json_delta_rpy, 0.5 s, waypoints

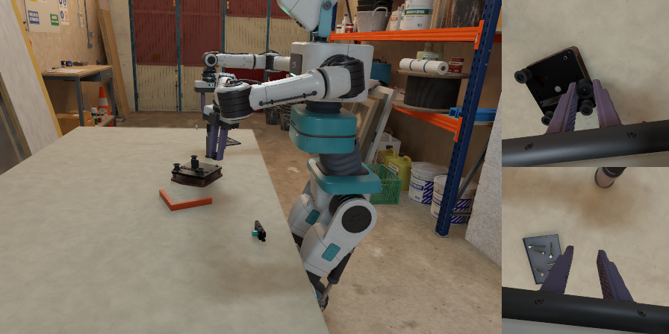R 442 -472 146, 0 0 -100, 97 24 0, 40. L 401 -22 101, 11 -10 -99, -72 68 -15, 26. Base. Camera 381 1245 491, -8 -94 -32, -100 7 4

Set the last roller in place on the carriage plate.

{"right": {"position": {"x": -0.1, "y": 0.2, "z": 0.4}, "rotation": {"roll": 0.1, "pitch": 0.0, "yaw": 0.0}}, "left": {"position": {"x": 4.4, "y": -48.6, "z": -13.2}, "rotation": {"roll": -0.9, "pitch": -1.0, "yaw": 0.0}, "grip": 0.13}}
